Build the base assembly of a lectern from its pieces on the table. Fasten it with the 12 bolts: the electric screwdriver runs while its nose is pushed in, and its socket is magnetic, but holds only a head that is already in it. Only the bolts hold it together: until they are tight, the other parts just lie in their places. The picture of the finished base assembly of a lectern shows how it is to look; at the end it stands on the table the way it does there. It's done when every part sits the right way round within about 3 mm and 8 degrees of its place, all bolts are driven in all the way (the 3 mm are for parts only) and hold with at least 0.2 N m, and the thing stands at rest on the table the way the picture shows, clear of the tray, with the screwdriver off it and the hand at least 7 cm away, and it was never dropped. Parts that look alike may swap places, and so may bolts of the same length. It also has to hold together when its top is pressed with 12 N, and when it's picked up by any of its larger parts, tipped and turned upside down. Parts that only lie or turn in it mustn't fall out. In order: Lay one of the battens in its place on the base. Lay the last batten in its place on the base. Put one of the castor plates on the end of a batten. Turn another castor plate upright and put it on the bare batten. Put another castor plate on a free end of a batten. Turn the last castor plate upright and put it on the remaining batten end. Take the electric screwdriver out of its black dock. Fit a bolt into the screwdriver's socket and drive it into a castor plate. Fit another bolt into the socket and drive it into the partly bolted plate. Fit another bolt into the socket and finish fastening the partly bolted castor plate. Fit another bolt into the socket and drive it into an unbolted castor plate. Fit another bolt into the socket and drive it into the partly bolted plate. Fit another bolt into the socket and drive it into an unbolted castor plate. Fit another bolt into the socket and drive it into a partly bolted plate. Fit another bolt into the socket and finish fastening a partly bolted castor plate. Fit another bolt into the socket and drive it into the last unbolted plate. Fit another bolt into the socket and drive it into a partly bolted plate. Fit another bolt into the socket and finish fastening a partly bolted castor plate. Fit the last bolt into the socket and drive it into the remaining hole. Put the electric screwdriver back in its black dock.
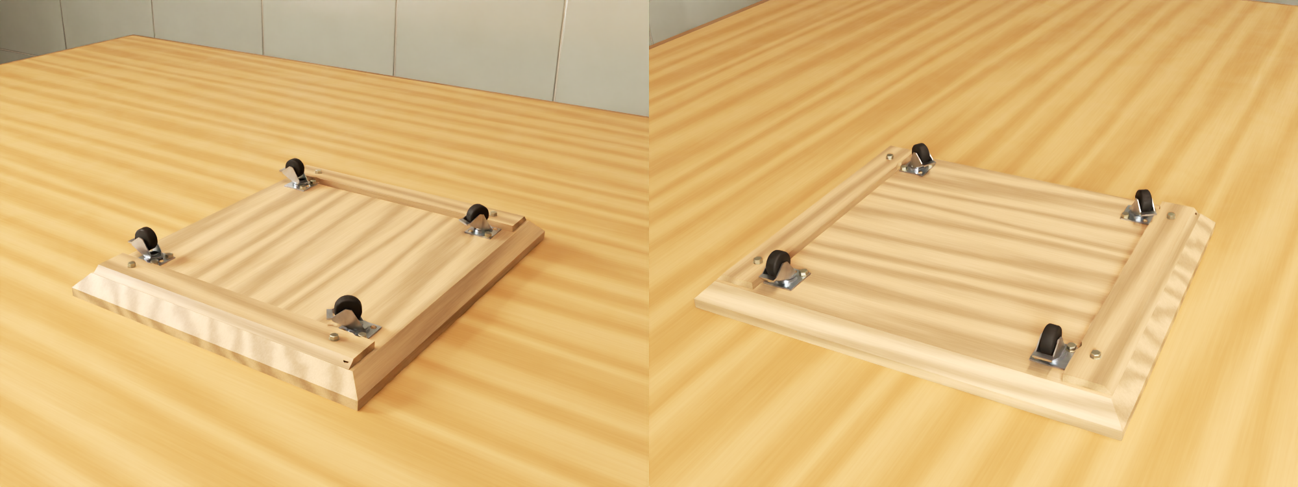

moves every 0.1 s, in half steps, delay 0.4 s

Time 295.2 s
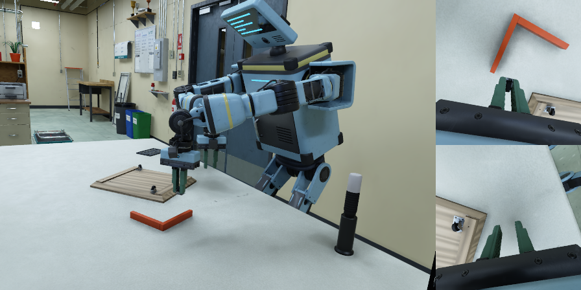C512 R496587563501600501597499524026e460521630 L475585483500600499406500535011e548509495

B516462500
B517462500
B517462500
B517461500
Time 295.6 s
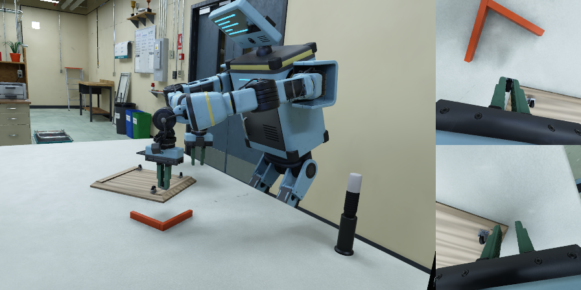C512 R482587572501600501597499524026e446521639 L461585492500600499406500535011e534509504

B517461500
B516462500
B516463500
B516464500
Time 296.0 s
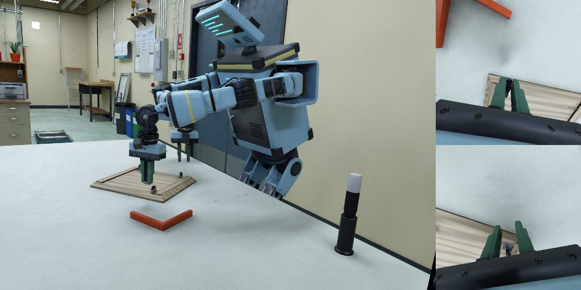C512 R467587582501600501597499524026e431521649 L445585502500600499406500535011e519509514

B515465500
B514467500
B514469500
B513471501
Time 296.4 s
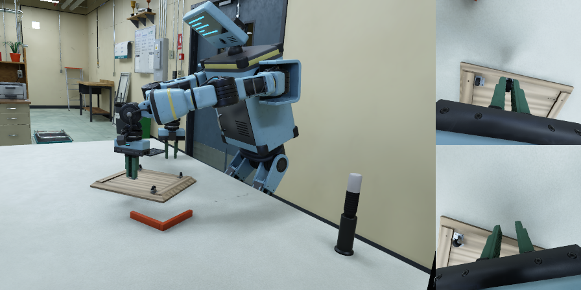C512 R452587591501600501597499524026e416521659 L430585511500600499406500535011e504509524

B511473501
B510476500
B509479500
B508482500
